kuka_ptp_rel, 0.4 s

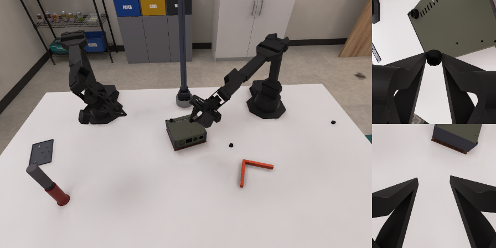R joints 19 -8 108 33 84 63, 312 -266 214, -21 50 -84, 77 62 18, 40. L joints 48 15 90 36 60 18, 310 37 161, -17 -57 -81, 22 77 -59, 18. Camera 974 6 810, -70 0 -71, 2 100 -2

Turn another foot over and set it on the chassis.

R: PTP_REL {A1 1.92, A2 -5.95, A3 4.06, A4 -11.25, A5 -4.32, A6 -23.29}
L: PTP_REL {A1 5.20, A2 -2.75, A3 2.69, A4 -18.69, A5 -2.55, A6 -11.77}
L: GRIP(15.6)
